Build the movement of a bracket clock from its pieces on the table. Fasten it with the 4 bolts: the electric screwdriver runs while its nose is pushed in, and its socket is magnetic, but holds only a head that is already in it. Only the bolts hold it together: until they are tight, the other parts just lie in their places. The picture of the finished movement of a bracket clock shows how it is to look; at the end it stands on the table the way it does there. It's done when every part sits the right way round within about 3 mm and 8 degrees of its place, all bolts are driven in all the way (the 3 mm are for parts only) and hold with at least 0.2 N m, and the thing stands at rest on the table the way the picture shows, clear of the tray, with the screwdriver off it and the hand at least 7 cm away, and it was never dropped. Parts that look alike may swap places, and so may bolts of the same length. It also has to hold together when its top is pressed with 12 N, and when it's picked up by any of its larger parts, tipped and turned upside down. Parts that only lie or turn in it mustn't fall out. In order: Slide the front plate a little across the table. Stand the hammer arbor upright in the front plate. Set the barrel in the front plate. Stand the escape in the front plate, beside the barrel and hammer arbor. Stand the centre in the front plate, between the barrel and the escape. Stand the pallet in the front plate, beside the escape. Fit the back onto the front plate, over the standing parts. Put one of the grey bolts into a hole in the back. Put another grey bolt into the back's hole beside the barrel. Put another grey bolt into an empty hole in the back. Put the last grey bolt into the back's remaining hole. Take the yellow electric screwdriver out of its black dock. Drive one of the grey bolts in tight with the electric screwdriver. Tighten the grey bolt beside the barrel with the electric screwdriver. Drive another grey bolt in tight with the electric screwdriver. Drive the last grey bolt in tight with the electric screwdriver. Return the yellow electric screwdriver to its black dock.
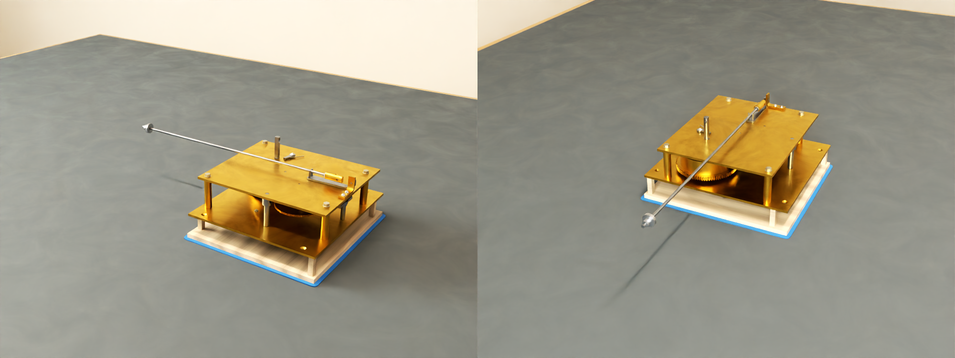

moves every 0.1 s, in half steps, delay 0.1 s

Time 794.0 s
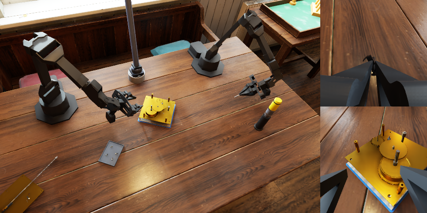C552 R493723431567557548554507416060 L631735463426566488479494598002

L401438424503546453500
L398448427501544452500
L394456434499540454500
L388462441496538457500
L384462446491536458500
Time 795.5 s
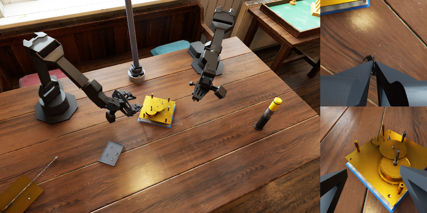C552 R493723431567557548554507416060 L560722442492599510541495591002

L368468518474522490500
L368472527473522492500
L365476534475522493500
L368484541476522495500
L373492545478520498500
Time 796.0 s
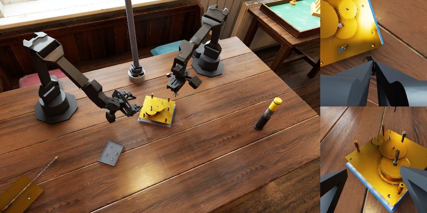C552 R493723431567557548554507416060 L535718448500600495554504584002

L397514539482516499500
L427536529486512498500
L460546516
L486548504
L496534499
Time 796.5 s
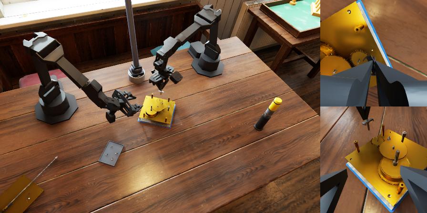C552 R493723431567557548554507416060 L518724456501599487562510578002

L499516496
L499496496497500503500
L498484493496500505500
L498480493
hold
hold
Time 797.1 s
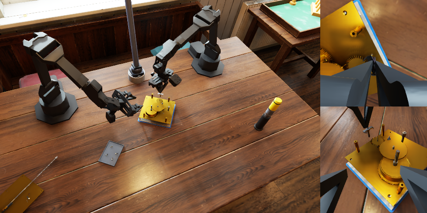C552 R493723431567557548554507416060 L518728456501599486562510578002

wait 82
L498484493
L500498492497498503500
L501512488
L502520486498498501500
L501520488
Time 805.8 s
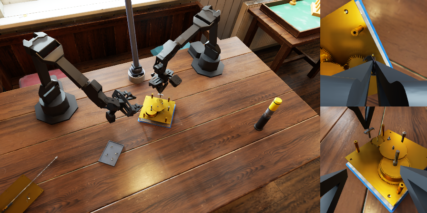C552 R493723431567557548554507416060 L518729455500599486561511578002

hold
L500500494
L497488495497500503500
L495480495
L495478495
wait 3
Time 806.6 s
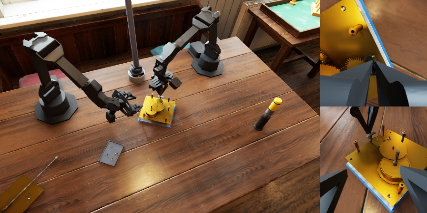C552 R493723431567557548554507416060 L518732454501599486561510578002

hold
hold
hold
hold
hold
hold
hold
hold
hold
hold
hold
hold
hold
hold
hold
hold
hold
hold
hold
hold
hold
hold
hold
hold
hold
hold
hold
hold
hold
hold
hold
hold
hold
hold
hold
hold
hold
hold
hold
hold
hold
hold
hold
hold
hold
hold
hold
hold
hold
hold
hold
hold
hold
hold
L495480495496500505500
hold
hold
L495480495
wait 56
L495486495
L495492495498500501500
L496496493
hold
L497490495
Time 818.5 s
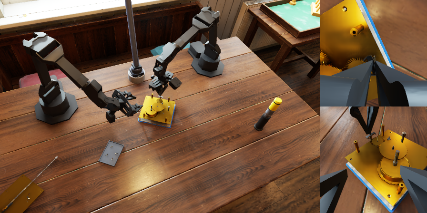C552 R493723431567557547554507416060 L518732454501599486561510578002

L495482495495500505500
L495478495
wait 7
L499480498497500503500
hold
hold
L497478497
hold
hold
L495478495
hold
hold
hold
L495480495
L495486495497500503500
L496490493498500501500
L498492493
hold
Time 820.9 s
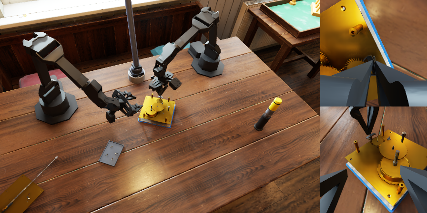C552 R493723431567557547554507416060 L518732454501599486561510578002

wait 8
L496490493
L493492494
hold
hold
hold
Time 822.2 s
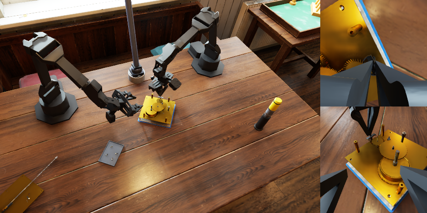C552 R493723431567557547554507416060 L518733454502599487561510578002

hold
hold
hold
hold
hold
hold
hold
L495490495
L495494496499500502500
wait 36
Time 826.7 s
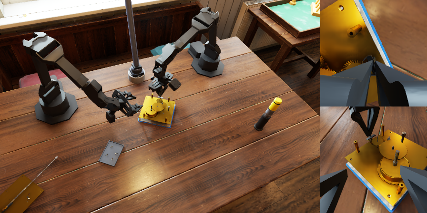C552 R493723431567557547554507416060 L518734454502599487561509578002

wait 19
L497488495497500503515
L495482495497500503510
L495476495495500505500
hold
hold
